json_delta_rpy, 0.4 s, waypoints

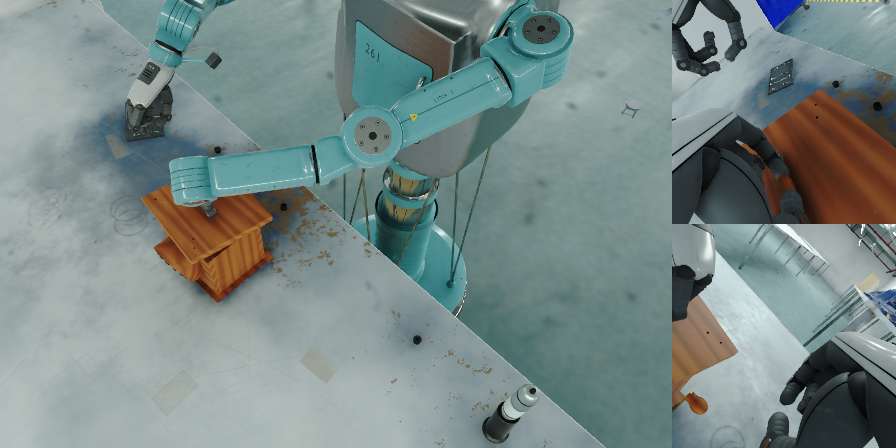R 515 -269 240, 18 3 -98, 97 18 18, 3, tips 18 34 107, 18 60 108, 6 43 74. L 532 -85 182, -12 4 -99, 6 100 3, 5, tips 18 -32 107, 19 -60 109, 6 -45 63. Base. Camera 802 579 1042, -40 -44 -80, -74 67 1

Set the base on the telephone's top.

{"right": {"position": {"x": -0.3, "y": 0.4, "z": 0.2}, "thumb": {"thumb_x": -0.3, "thumb_y": 0.3, "thumb_z": 0.0}, "index": {"index_x": -0.2, "index_y": -0.4, "index_z": -0.3}, "middle": {"middle_x": 0.0, "middle_y": 0.0, "middle_z": 0.1}}, "left": {"position": {"x": -0.1, "y": -0.5, "z": -4.2}, "rotation": {"roll": 0.1, "pitch": 0.0, "yaw": -0.6}, "grip": 0.00, "thumb": {"thumb_x": 1.5, "thumb_y": -11.0, "thumb_z": -6.1}, "index": {"index_x": 1.1, "index_y": 12.1, "index_z": -7.3}, "middle": {"middle_x": 0.0, "middle_y": 0.7, "middle_z": 0.5}}}
